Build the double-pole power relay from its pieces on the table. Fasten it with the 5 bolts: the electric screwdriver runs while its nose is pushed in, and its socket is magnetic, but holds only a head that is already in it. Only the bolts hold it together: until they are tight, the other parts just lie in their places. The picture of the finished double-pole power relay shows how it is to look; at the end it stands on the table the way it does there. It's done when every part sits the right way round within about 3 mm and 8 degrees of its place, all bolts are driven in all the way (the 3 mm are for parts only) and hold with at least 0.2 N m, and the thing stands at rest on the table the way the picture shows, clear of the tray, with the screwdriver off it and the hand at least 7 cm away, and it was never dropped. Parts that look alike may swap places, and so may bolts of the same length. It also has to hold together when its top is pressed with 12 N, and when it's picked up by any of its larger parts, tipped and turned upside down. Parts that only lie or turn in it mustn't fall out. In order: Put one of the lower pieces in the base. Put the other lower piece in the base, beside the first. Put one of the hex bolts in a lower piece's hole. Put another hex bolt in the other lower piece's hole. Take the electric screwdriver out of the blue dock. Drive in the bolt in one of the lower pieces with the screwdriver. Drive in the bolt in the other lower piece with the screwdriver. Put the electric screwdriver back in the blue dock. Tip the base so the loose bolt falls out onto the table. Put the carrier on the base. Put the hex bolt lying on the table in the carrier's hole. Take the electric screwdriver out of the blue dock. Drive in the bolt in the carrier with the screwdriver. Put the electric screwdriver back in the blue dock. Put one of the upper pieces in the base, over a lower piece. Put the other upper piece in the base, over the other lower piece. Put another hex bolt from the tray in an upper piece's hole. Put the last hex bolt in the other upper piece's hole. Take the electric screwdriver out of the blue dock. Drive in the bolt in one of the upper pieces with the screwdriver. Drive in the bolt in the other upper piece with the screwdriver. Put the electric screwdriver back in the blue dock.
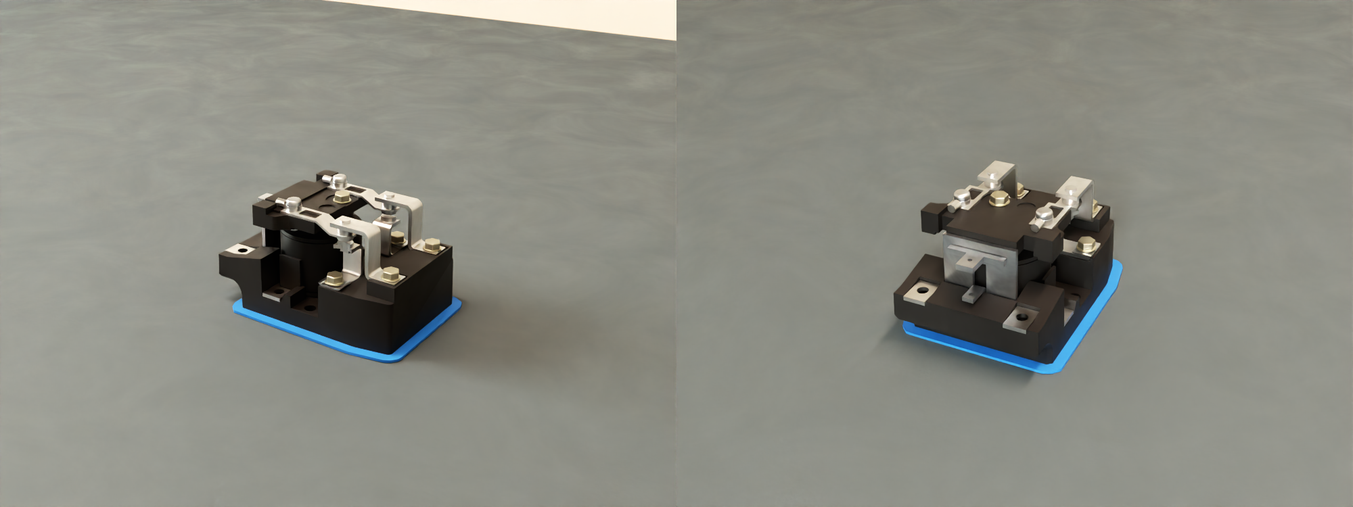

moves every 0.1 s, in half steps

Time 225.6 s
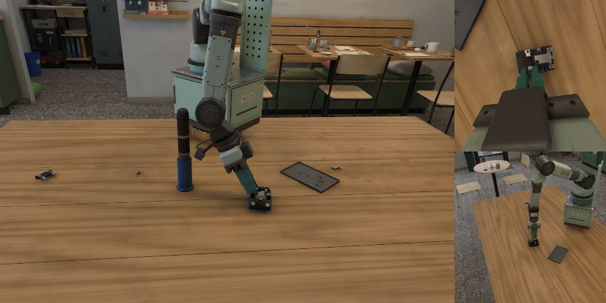C527 R518620431547587486487491401011e501490459

hold
hold
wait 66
R498500499
R499500497500500500489
hold
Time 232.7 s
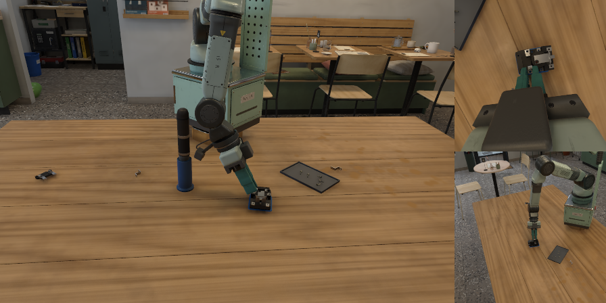C527 R518619430547587486487491401010e501490459

hold
R499502502
hold
hold
hold
